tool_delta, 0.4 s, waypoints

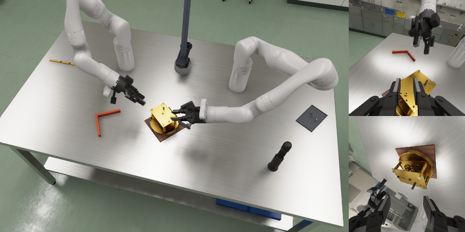R -169 1056 804, 75 63 -21, -16 48 86, 60. L -3 1066 717, -91 35 23, 16 -20 97, 24. Camera 1235, -1 83 56, 100 1 0

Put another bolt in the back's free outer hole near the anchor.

R500500500500500500500 L490532410507485452500
